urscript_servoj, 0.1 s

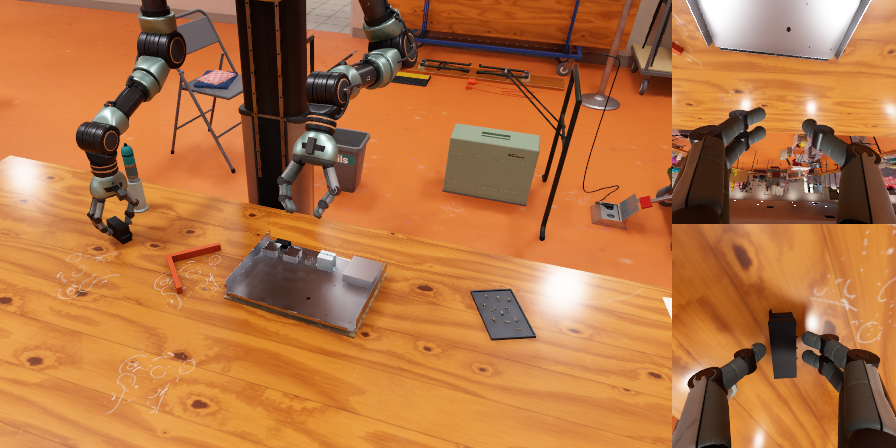R joints -8 0 80 -1 -71 24, 354 -240 42, 3 -1 -100, 92 -40 3, 40, tips 0 -29 146, 12 28 146, -12 28 147. L joints -25 21 123 12 -62 -77, 420 301 252, 57 0 -82, 0 100 1, 40, tips 0 29 145, 12 -28 147, -12 -28 146. Torso joints 932. Base. Camera 1241 639 827, -78 -26 -57, -32 95 2
servoj([-0.1396, 0.0002, 1.4045, -0.0105, -1.2330, 0.4114]) # right
rq_move(175) # right
set_thumb([0.000, -0.029, 0.146]) # right
set_index([0.012, 0.028, 0.146]) # right
set_middle([-0.012, 0.028, 0.147]) # right
servoj([-0.4332, 0.3707, 2.1475, 0.2052, -1.0784, -1.3452]) # left
rq_move(174) # left
set_thumb([0.000, 0.029, 0.145]) # left
set_index([0.012, -0.028, 0.147]) # left
set_middle([-0.012, -0.028, 0.146]) # left
set_torso([0.932])
set_base([0.000, 0.000, 0.0000])

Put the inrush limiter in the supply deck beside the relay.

servoj([-0.1385, -0.0030, 1.4045, -0.0137, -1.2341, 0.4119]) # right
rq_move(182) # right
set_thumb([0.000, -0.025, 0.146]) # right
set_index([0.012, 0.024, 0.146]) # right
set_middle([-0.012, 0.024, 0.147]) # right
set_thumb([0.000, 0.028, 0.145]) # left
set_middle([-0.012, -0.027, 0.146]) # left
set_base([0.000, 0.000, -0.0001])
